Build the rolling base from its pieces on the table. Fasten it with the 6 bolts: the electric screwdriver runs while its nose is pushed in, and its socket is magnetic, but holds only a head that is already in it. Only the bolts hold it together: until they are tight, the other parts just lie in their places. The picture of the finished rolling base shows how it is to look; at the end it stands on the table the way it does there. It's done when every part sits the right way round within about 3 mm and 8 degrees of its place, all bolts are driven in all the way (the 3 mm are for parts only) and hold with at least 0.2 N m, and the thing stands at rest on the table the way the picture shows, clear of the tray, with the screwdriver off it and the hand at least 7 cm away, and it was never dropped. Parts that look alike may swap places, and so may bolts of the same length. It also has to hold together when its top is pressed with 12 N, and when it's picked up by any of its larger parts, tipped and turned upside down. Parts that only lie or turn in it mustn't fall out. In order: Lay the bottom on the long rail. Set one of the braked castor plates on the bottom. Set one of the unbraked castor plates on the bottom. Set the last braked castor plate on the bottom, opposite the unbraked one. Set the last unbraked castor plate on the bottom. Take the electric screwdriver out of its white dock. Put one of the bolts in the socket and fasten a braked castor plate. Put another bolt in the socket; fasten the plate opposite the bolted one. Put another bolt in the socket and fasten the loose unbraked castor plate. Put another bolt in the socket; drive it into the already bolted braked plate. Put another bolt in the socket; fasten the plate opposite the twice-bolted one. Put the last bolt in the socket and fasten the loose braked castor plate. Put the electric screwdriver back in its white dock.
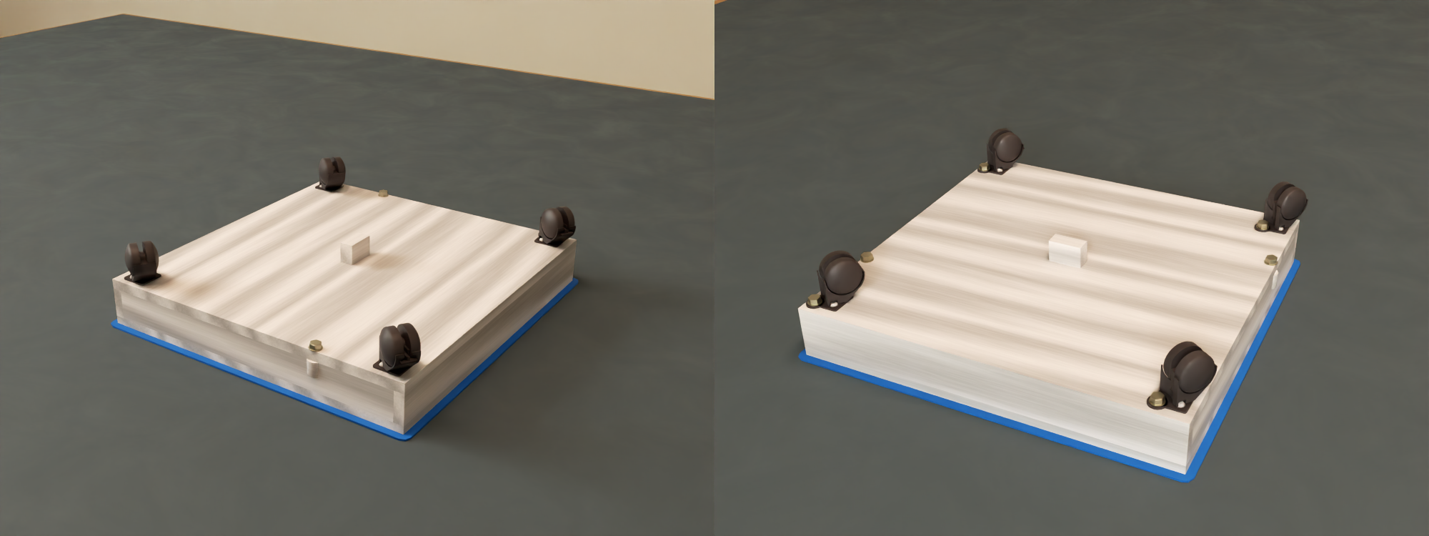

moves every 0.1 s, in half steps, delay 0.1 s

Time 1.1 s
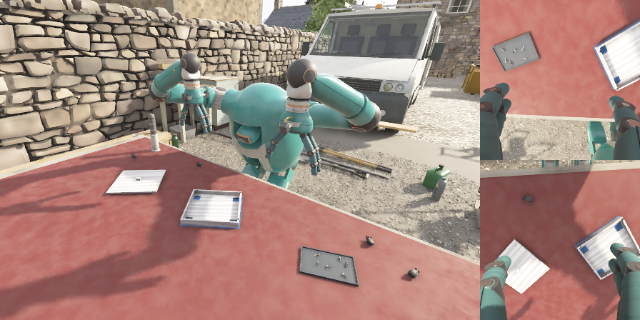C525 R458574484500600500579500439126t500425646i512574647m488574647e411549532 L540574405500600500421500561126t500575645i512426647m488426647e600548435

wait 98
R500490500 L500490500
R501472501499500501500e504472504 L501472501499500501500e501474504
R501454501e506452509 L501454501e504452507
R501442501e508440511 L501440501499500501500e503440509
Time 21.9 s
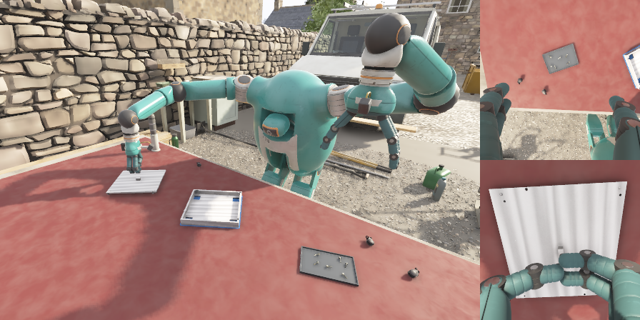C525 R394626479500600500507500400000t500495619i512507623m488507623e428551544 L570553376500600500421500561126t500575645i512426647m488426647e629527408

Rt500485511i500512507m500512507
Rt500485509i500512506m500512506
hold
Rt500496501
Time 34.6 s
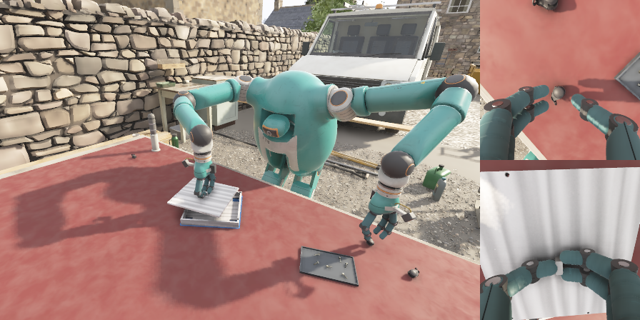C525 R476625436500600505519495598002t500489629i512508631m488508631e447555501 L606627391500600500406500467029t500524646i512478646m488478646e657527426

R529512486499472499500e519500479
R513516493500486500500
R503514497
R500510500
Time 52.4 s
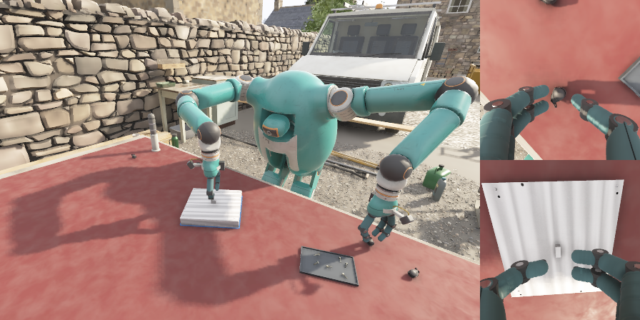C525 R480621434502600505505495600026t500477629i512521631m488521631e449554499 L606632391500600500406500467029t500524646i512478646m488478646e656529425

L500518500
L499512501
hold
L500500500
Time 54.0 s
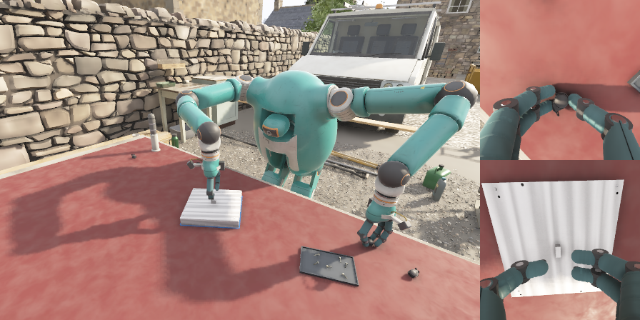C525 R480621434502600505505495600026t500477629i512521631m488521631e449554499 L606634391500600500406500467016t500518646i512486647m488484647e656531424

Lt500491496i500506497m500510496
L500504500
Lt500491497i500505498
hold
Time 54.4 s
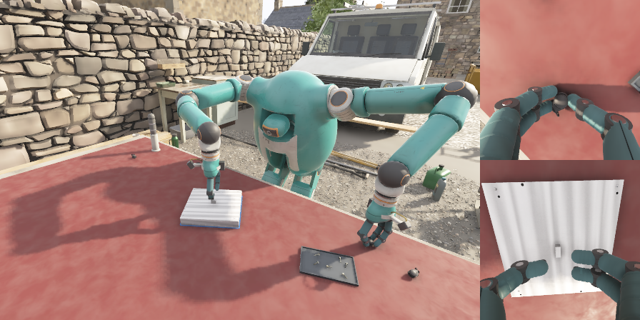C525 R480621434502600505505495600026t500477629i512521631m488521631e449554499 L606635392500600500406500467013t500517645i512489646m488485647e656531424

hold
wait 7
Le506508503
L500498500
L501490501
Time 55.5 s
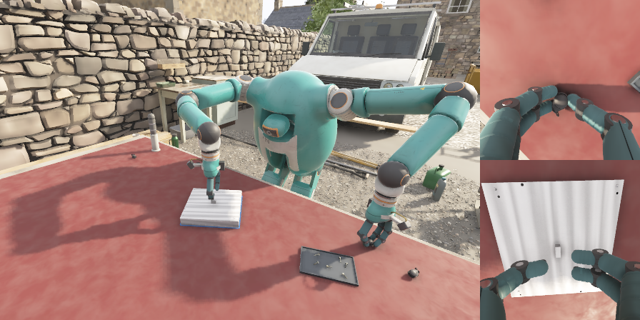C525 R480621434502600505505495600026t500477629i512521631m488521631e449554499 L606635392500600500406501467013t500517645i512489646m488485647e656532424

L500476500
L500460500i500504499
L500458500
L499466499
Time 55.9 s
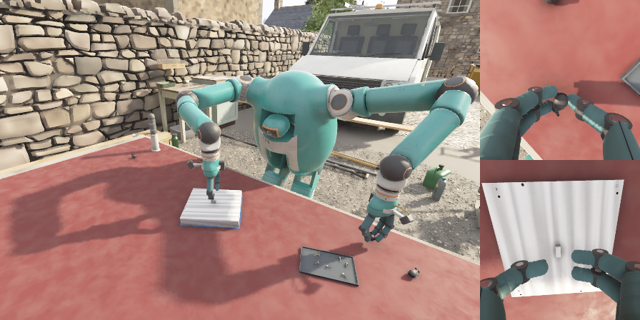C525 R480621434502600505505495600026t500477629i512521631m488521631e449554499 L606628392500600500406500467013t500517645i512488646m488485647e657527426

L499480499
hold
hold
hold
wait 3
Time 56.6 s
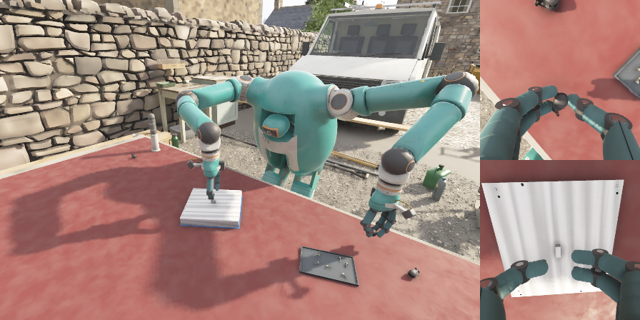C525 R480621434502600505505495600026t500477629i512521631m488521631e449554499 L606625391500600500406500467013t500517645i512488646m488485647e657525427

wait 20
Rt500498502i500502502m500502502
Rt500489511i500513511m500513511
Rt500471517i500532517m500532517
Rt500454514i500541514m500541514
Rt500461506i500537506m500537506
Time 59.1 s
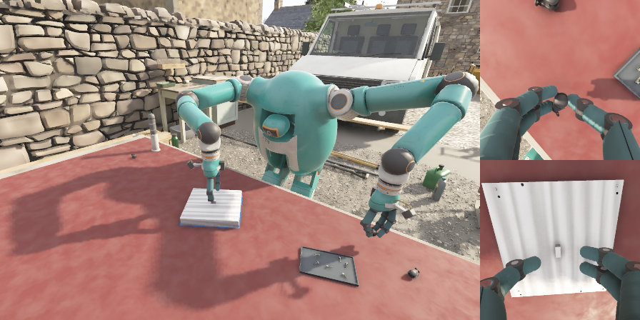C525 R480621434502600505505495600079t500452646i512548647m488548647e449554499 L606625391500600500406500467013t500517645i512488646m488485647e657525427

Rt500475500i500522501
Rt500489498i500514498m500514498
Rt500495499i500507499
hold
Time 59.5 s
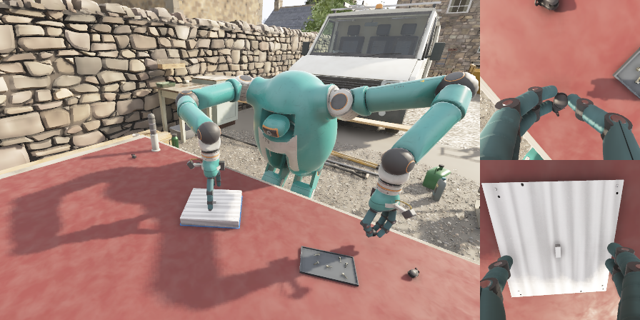C525 R480621434502600505505495600126t500426646i512573647m488572647e449554499 L606625391500600500406500467013t500517645i512488646m488485647e657525427

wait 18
Lt500491497
hold
hold
R503500500499500499500t500505500i500495500m500495500 L499498501500502500500
R511496500494500497500 L491498503501506501500
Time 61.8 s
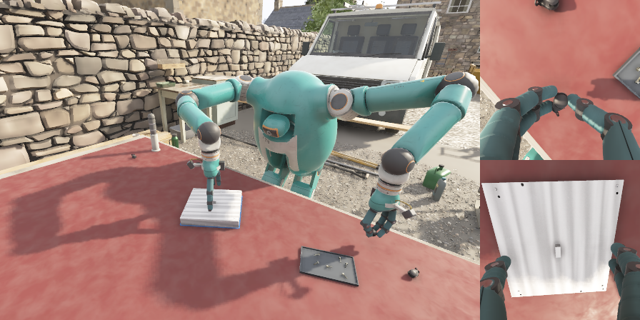C525 R481621434503600504504496600126t500427646i512572647m488571647e449554499 L605625392500600500405500468013t500517645i512488646m488485647e657525427

R523490503489500494500t500511500i500489500m500489500 L480496508504514504500
R538480505482500490500t500505501i500499500m500499500 L463496513508526506500
R552474502472502485500t500511503i500492502m500492502 L447492520513538510500
R564470503466502482500t500522503i500483503m500483503 L433490526514548514500
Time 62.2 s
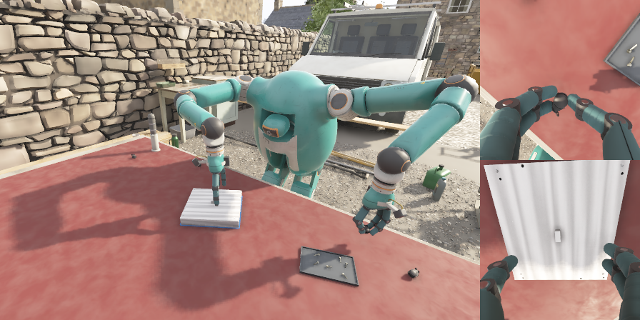C525 R488617434509599490505509599114t500435647i512566647m488566647e445554504 L598624395496600507401497485013t500517645i512488646m488485647e656529425

R571468504465502481500t500525502i500480503m500480503 L425488528517554517500
R571468504465502481500t500531499i500475501m500475501 L420488530517556520500
R571466504464502480500t500519497i500484499m500484499 L419488531514558523500
R572466503464500480500t500518495i500483497m500483497 L417488532512558527500
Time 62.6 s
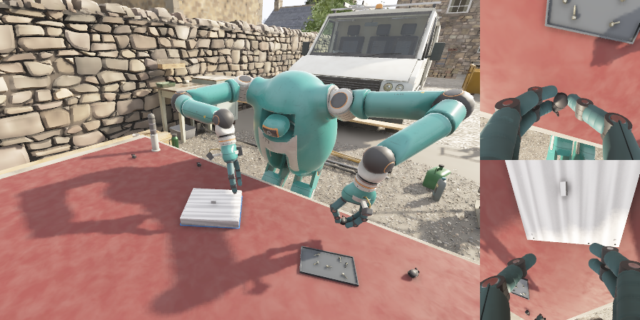C525 R506609435524589461510537592053t500468647i512539649m488539649e440557510 L579621402486596523407480530013t500517645i512488646m488485647e652539419

R569470503465500481500t500513494i500486496m500486496 L420486533512556527500
R572472503465500481500t500524489i500474492m500474492 L419486534511556531500
R564478500469502482500t500525490i500473492m500473492 L417488532509554533500
R550494491478502488500t500523490i500475492m500475492 L417490532508552534500
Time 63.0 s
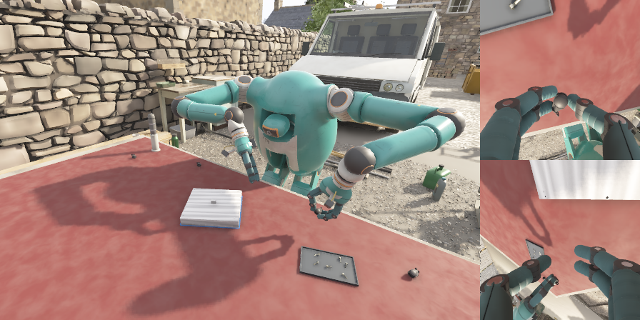C525 R519604435533575443516555582010t500490638i512517643m488516643e440564513 L563618409478591536430460559013t500517645i512488646m488485647e645551413

R533510485487500493500t500517493i500481494m500481494 L417490532508552537500e451550478
R519518485t500482510i500511506m500511506 L419490531505550540500
R507514487499500499500t500481510 L419488531504550541500
R503510494t500481509 L420490533504548541500
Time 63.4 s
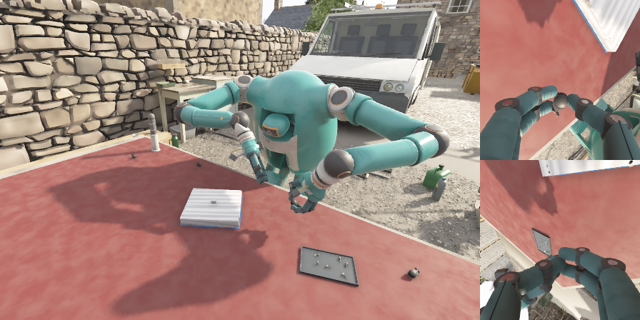C525 R524606431536571439518559579008t500488642i512514644m488513644e443569511 L545616417471581550471442576013t500517645i512488646m488485647e633562409

Rt500491503 L424488531501542541500
L436490529501534535500
L450492520501526530500
L467496512500516520500
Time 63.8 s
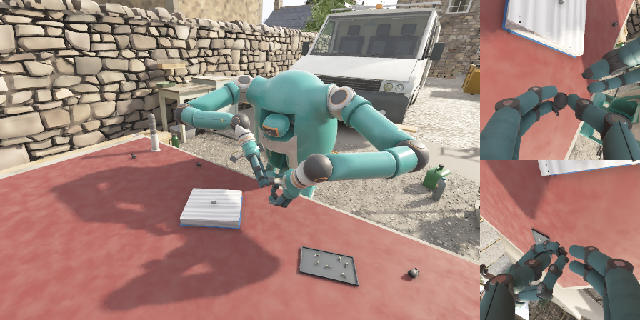C525 R524606431536571439518559579024t500479645i512520646m488520646e443569511 L530613423465571560511439578013t500517645i512488646m488485647e623572408

L483498505500508511500
L494500503
L499500501
L500500500500500500500
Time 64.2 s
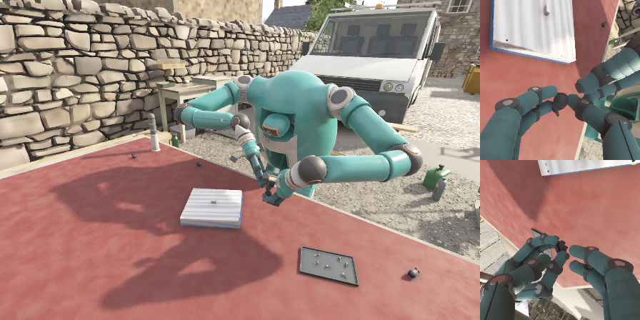C525 R524606431536571439518559579024t500479645i512520646m488520646e443569511 L528613423464570561514439578013t500517645i512488646m488485647e622573408

L500500500
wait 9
Lm500510497
hold
hold
hold
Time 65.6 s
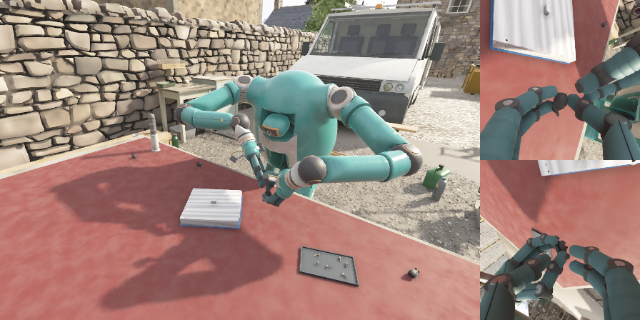C525 R524606431536571439518559579024t500479645i512520646m488520646e443569511 L528613423464570561514439578013t500517645i512488646m488485647e622573408

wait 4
Lt500491496i500503499
hold
hold
hold
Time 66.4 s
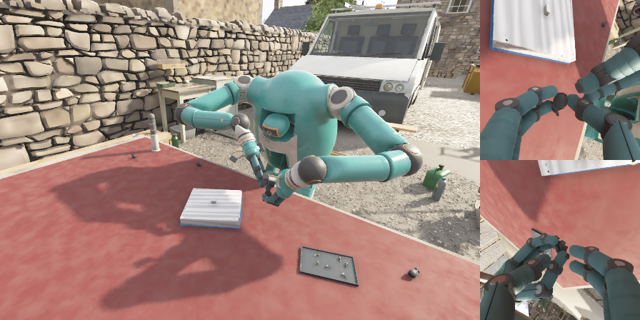C525 R524606431536571439518559579024t500479645i512520646m488520646e443569511 L528613423464570561514439578013t500517645i512488646m488485647e622573408

Lt500491497i500504499
hold
R501502496
R504506490503498503500
R507512487504496504500
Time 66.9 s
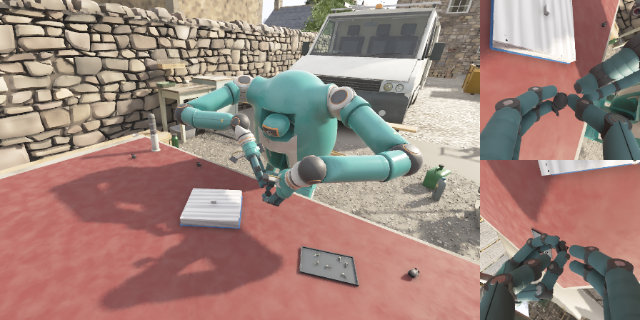C525 R525607430536571440517558579024t500479645i512520646m488520646e444569510 L528613423464570561514439578013t500517645i512488646m488485647e622573408

R509516486
R507516487 Lm500510496
R507516487
R507514487
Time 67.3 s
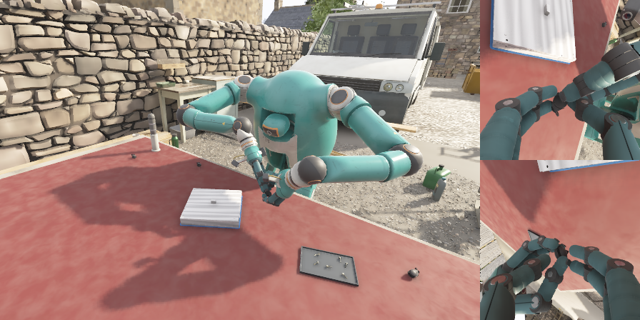C525 R526611428536572441516558580024t500479645i512520646m488520647e446570507 L528613423464570561514439578013t500517645i512488646m488485647e622573408

R507512490
R504510493
hold
hold
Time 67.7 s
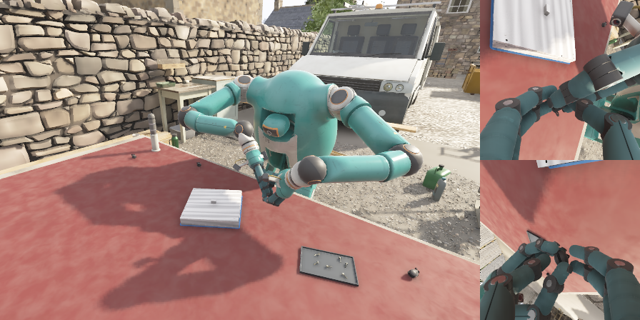C525 R527613426535572441516558580024t500479645i512520646m488520647e448571506 L528613423464570561514439578013t500517645i512488646m488485647e622573408

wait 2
Rt500504500i500496500m500496500
Rt500505500i500495500m500495500
Rm500495500
Rt500505500i500495500m500495500
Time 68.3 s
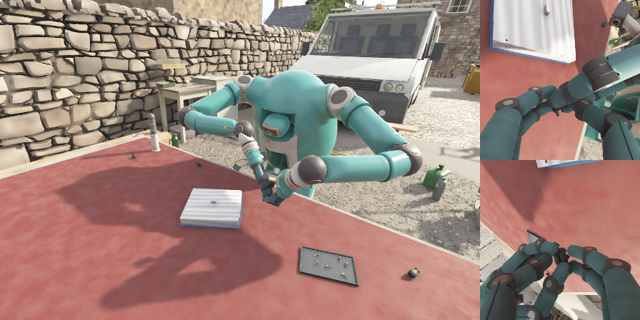C525 R527613426536572441516558580014t500484645i512515646m488516647e448571506 L528613423464570561514439578013t500517645i512488646m488485647e622573408

Rt500505500i500495500m500495500
Rt500502500i500495500m500499500
Rt500499500i500495500
Rt500503499i500499499m500497499
Rt500507497i500497498m500494498
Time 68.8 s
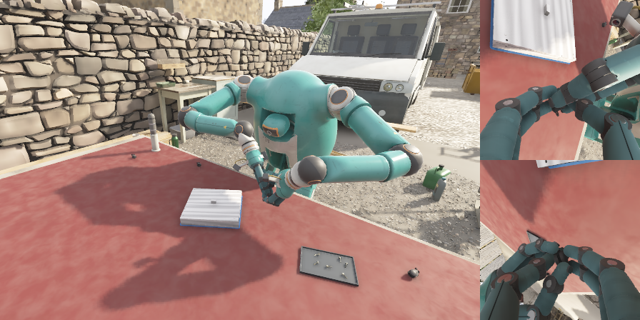C525 R527613426536572441516558580013t500484646i512512647m488515647e448571506 L528613423464570561514439578013t500517645i512488646m488485647e622573408

Rt500510496i500496497m500492497
Ri500495498
Rt500508497 Lt500493497m500509497
Rm500494498 Lt500497499i500501500m500504499
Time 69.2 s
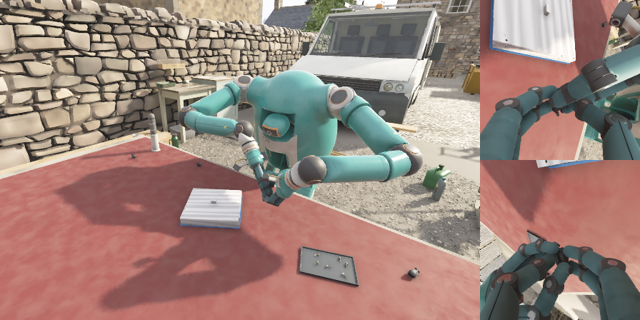C525 R527613426536572441516558580010t500486645i512512646m488514646e448571506 L528613424464570561514439578013t500517645i512488646m488485647e622573408

Lt500501500i500499500m500499500
Lt500502500i500498500m500498500
Lt500503500i500496500m500497500
Ri500494498 Lt500504500i500495500m500496500
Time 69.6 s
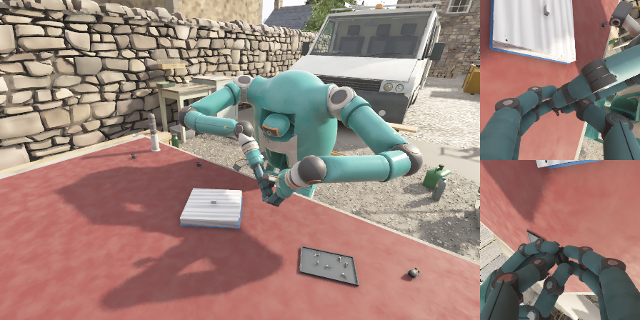C525 R527613426535572441516558580009t500486645i512513646m488514646e448571506 L528613423464570561514439578017t500519645i512487646m488483647e622573408

Lt500505500i500492500m500495500
Lt500502500
Li500495500
hold
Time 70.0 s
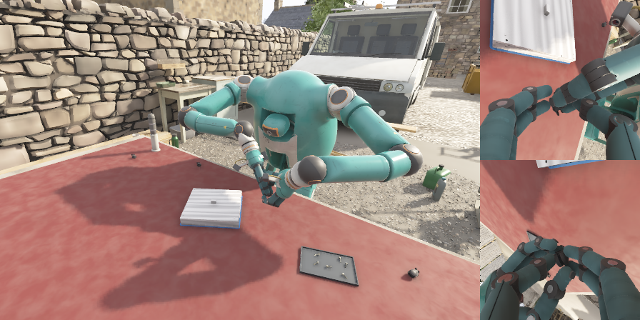C525 R527613426535572441516558580009t500486645i512513646m488514646e448571506 L528613423464570561514439578027t500523645i512480646m488479647e622573408

hold
L503494494
L506488489
L510478479
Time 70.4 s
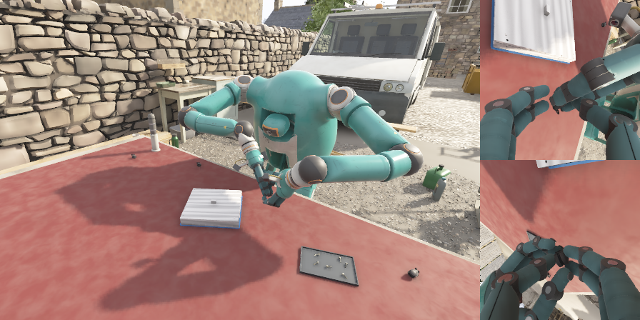C525 R527613426535572441516558580009t500486645i512513646m488514646e448571506 L529611422464570561514439578027t500523645i512478646m488478647e622572407

L515470475
L515470475
L510480482
L506490492
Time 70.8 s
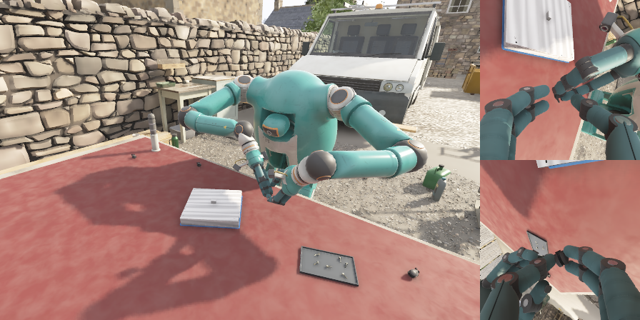C525 R527613426535572441516558580009t500486645i512513646m488514646e448571506 L532606417464570561514439578027t500523645i512478646m488478647e623569407

hold
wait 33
Rt500506498
hold
Rm500495499
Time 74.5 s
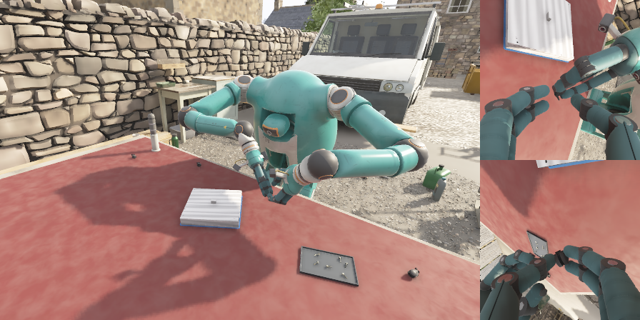C525 R527613426535572441516558580009t500486645i512512646m488513646e448571506 L532606417464570561514439578027t500523645i512478646m488478647e623569407

Rt500507498
hold
hold
Ri500493497
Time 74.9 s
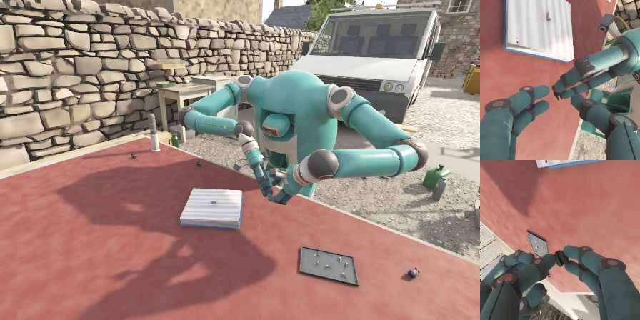C525 R527613426535572441516558580009t500486645i512513646m488514647e448571506 L532606417464570561514439578027t500523645i512478646m488478647e623569407

hold
hold
Ri500494498
Rt500507497
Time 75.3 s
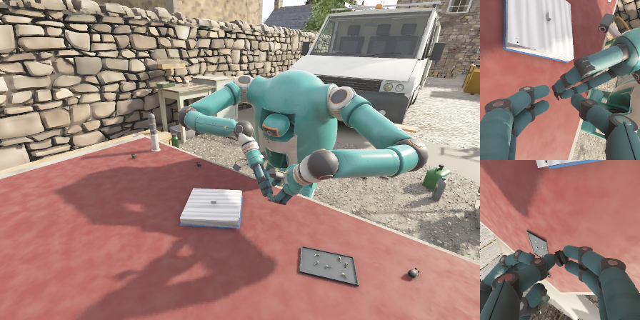C525 R527613426535572441516558580009t500486646i512512646m488514647e448571506 L532606417464570561514439578027t500523645i512478646m488478647e623569407

hold
hold
Rm500494498
hold
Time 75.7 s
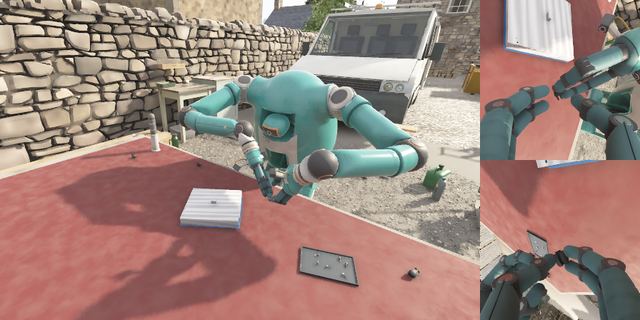C525 R527613426535572441516558580009t500487645i512513646m488514647e448571506 L532606417464570561514439578027t500523645i512478646m488478647e623569407

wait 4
R500500500503502497500 L504500496500498497500
R496500499506506494500 L511500492502494493500
R490500498512516489500 L523504486503484483500
R483500497516528482500 L536508479503476475500
R479500495523538475500 L550510471505466468500
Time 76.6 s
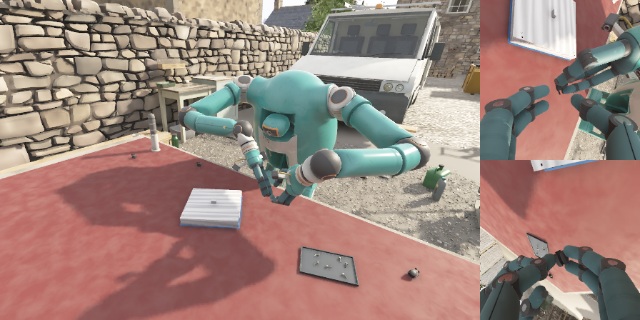C525 R525612426535574442530549582009t500487645i512513646m488514647e448573507 L537607414465573558498437578027t500523645i512478646m488478647e627566407

R476502495527544471500 L560510464506458461500t500501500
R473502495529548469500 L566512462505452456500
R472504494530552468500 L567514460504450458500
R472502494529552469500 L569514459504448460500
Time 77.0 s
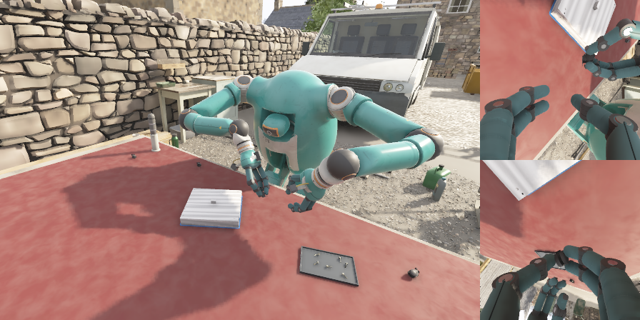C525 R520613425533578446562525574009t500487645i512513646m488514647e448576508 L549609407470580551459440569028t500524645i512478646m488478647e635558409

R473500495529552469500 L567512457504448460500
R472500494529554472500 L567512457502446462500e528458512
R472502494529554472500 L567514457501446463500i500499500m500499500
R473502492526556472500 L567512457499444465500
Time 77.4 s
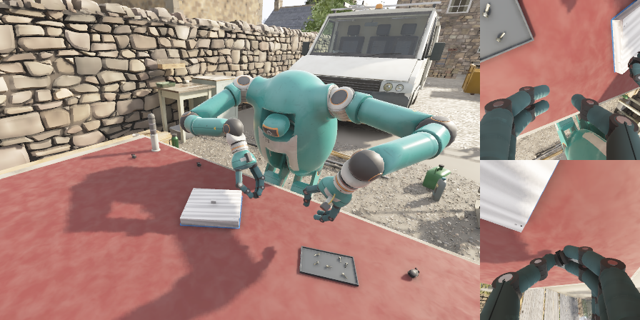C525 R514613423530582452591491540009t500487645i512513646m488514647e449578508 L566612396476588540417459539028t500524645i512478646m488478647e642549412

R473504495527556474500 L567514460499444467500
R472500494527556474500 L567512457498442469500
R472500494526556475500 L567512457496442470500
R472502494526558475500 L570514460495440472500
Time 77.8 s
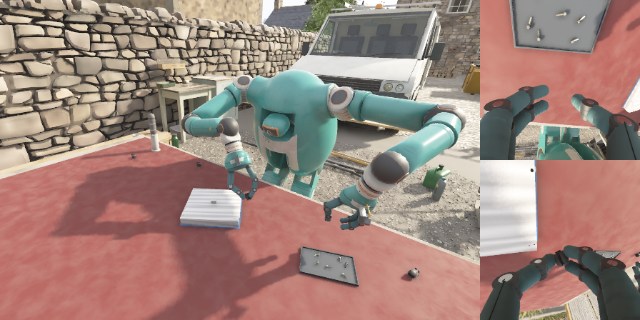C525 R507613422527586457595468496009t500487645i512513646m488514647e451580508 L580615387482594530402481499029t500524645i512477646m488477647e647544415

R472502494526558478500 L570514460493438473500
R472502494524558479500 L569512459493438476500
R473502492524560479500 L570512457495438477500
R472504494524562479500 L569514456493438479500
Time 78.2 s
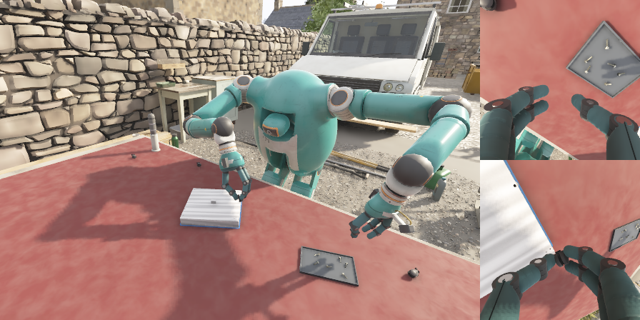C525 R501614421524589462576458450009t500487645i512513646m488513647e453581507 L596618378488597519411498455029t500524645i512477646m488477647e651539418

R472502494523560481500 L567514457489438480500
R472502494522560482500 L567514457488438481500
R473500495522560482500 L567512457488438484500t500501500i500499500
R472502494522562482500 L566516462487440487500
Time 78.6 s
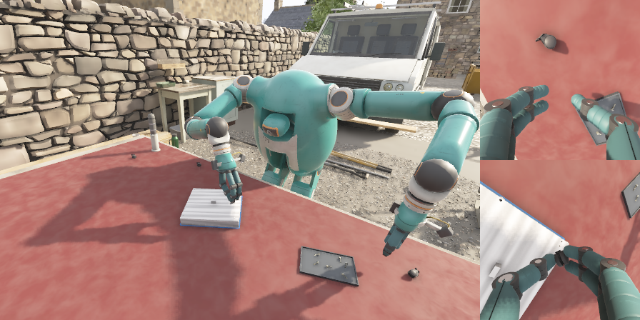C525 R496614419521592466544460420009t500487645i512513646m488513647e455582505 L609621369495599509437503423029t500524645i512477646m488477647e654536421

R472502494521564485500 L563518464487442490500
R473502495520562486500t500506498 L541522477490460493500m500499500
R472500494520562486500 L519524490496480496500
R470502495520564486500 L504520499
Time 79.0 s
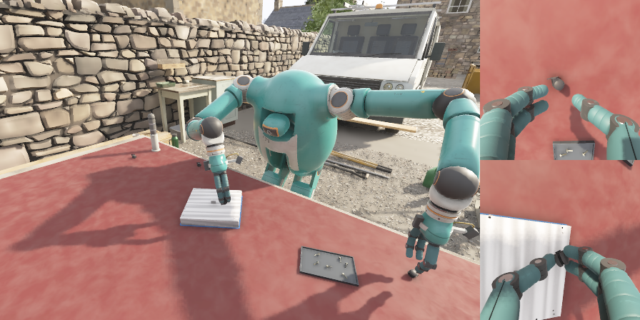C525 R489615418518594472498472404009t500486645i512513646m488513647e457582503 L620625363500600500468500405031t500525645i512477647m488477647e654536421

R472500494519564488500
R472500494519564490500 L500502500
R472502494519564490500 L500500500
R472504494516564490500e504492487
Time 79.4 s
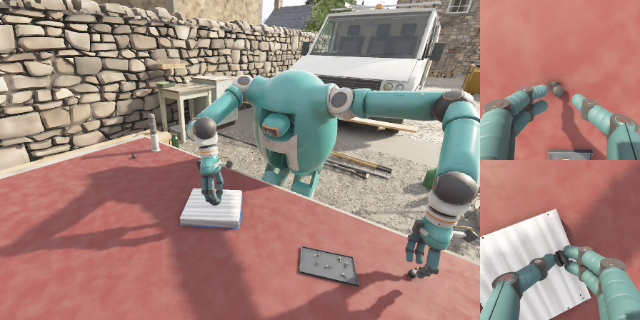C525 R483615417515596478451488414009t500486645i512512646m488513647e459581500 L620627362500600500469500405031t500525645i512477647m488476647e654537421

R472502494517566492500
R472502494516566493500
R473500492514564495500
R472502494516566496500
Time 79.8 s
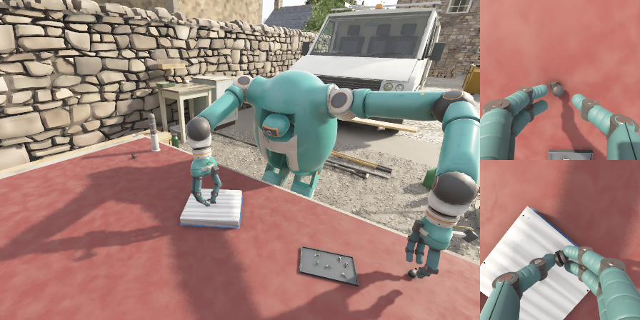C525 R476616416511598484412502452009t500486645i512512646m488513647e461579497 L620627362500600500469500405031t500525645i512477647m488476647e654537421

R472502494516566496500
R473502495514566497500
R473502495511566497500
R470502495513566499500
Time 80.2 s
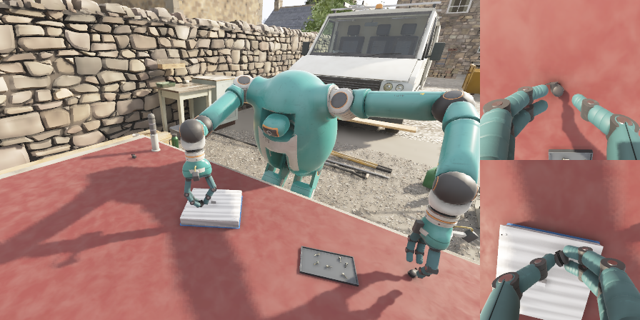C525 R470616415508599490400507494009t500486645i512512646m488513647e464577493 L620627362500600500469500405031t500525645i512477647m488476647e654537421

R470502495513566499500
R472502494511566500500
R473502495511566503500
R473500492510566504500
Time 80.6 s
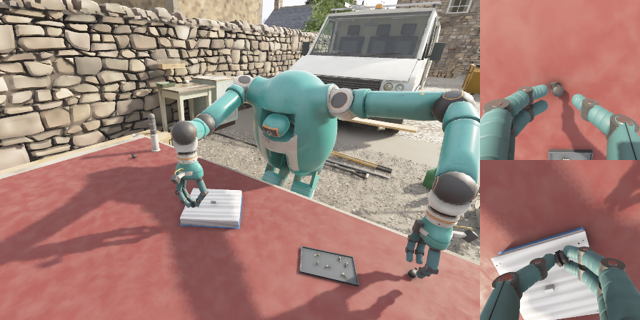C525 R464617415505600496410507543009t500486645i512512646m488513647e467573489 L620627362500600500469500405031t500525645i512477647m488476647e654537421

R472502494510568504500
R475504494510562504500
R477506494508556506500
R483514497504542504500
